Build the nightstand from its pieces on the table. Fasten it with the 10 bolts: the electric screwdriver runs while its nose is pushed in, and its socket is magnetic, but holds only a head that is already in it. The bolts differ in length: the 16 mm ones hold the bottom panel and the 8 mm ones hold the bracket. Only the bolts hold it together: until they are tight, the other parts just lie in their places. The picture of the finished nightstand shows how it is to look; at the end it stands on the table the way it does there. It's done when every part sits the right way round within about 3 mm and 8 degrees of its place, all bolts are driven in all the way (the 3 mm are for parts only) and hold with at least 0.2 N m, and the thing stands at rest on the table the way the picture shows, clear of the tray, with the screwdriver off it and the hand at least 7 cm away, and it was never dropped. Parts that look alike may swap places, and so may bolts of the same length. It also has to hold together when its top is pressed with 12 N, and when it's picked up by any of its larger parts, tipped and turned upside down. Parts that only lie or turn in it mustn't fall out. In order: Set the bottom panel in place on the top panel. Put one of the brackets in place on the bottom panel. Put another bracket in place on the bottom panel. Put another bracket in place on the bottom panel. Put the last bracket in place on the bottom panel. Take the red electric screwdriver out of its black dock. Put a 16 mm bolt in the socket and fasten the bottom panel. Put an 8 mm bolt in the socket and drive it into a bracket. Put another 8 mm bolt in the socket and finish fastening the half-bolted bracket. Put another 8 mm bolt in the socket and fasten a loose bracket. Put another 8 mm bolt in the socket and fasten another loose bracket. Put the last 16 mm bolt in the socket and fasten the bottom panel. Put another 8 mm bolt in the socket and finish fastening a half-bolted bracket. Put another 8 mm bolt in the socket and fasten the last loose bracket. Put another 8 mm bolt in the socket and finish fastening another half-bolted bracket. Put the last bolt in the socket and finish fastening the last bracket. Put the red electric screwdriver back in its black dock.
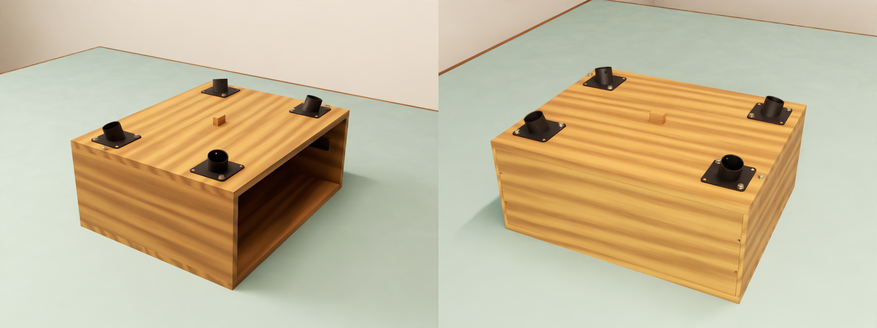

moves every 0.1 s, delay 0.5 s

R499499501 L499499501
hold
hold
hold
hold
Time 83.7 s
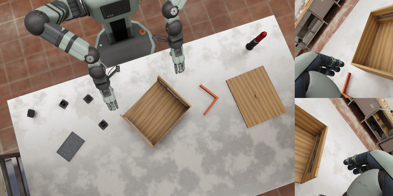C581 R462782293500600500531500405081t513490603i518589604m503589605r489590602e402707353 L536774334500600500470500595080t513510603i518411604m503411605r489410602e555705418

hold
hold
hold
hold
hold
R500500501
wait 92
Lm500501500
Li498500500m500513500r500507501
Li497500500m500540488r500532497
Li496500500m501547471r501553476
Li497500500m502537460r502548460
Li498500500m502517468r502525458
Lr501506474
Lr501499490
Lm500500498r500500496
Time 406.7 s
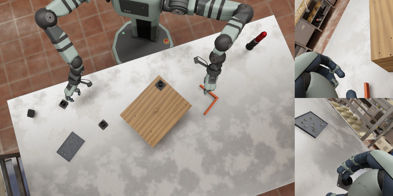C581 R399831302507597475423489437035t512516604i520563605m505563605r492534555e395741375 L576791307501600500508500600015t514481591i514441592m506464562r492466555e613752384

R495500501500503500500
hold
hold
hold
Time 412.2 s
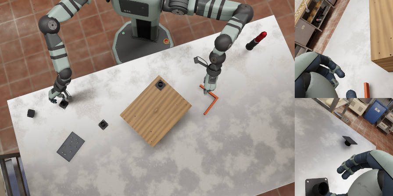C581 R378836299507596473403500475035t512516604i520563605m505563605r492534555e395749372 L575791307501600500508500600015t514481591i514441592m506464562r492466555e613752384

R500510498
R500508499500500500500
R500505500
R500503501
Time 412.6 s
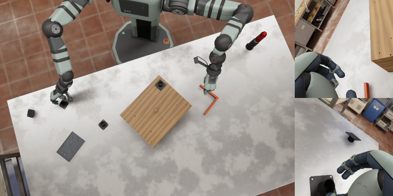C581 R378842298506596473403500478035t512516604i520563605m505563605r492534555e397754369 L575791307501600500508500600015t514481591i514441592m506464562r492466555e613752384

hold
hold
hold
hold
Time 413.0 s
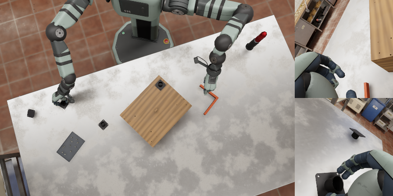C581 R378847296505596473402499478035t512516604i520563605m505563605r492534555e399758367 L576791307501600500508500600015t514481591i514441592m506464562r492466555e613752384

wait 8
Rt500502500i500497500m500497500
Rt500506500i500494500m500494500
Rt500509500i500491500m500493500
Rt500504500i500495500
Rt500503500i500495500m500495500
Rt500503500i500496500m500496500
hold
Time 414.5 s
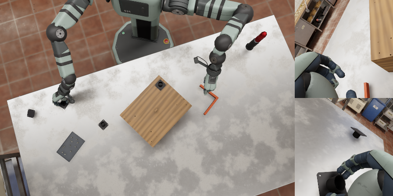C581 R378847296505596473402499478035t512516604i520563605m505563605r492534555e399759367 L575791307501600500508500600015t514481591i514441592m506464562r492466555e613752384

Rt500502499i500499499m500499499
Rt501506498i499497498m500497498r500500498
Rt501507498i499496499m500496498
Rt501508498r500500497
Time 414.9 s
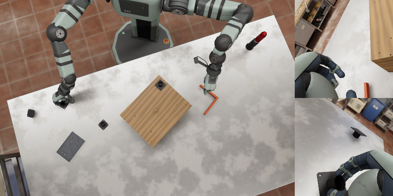C581 R378847296505596473402499478021t513522604i520556605m505556605r492534555e399759367 L575791307501600500508500600015t514481591i514441592m506464562r492466555e613752384

hold
Rr500500498
Rt500507499r500500498
Rr500500498
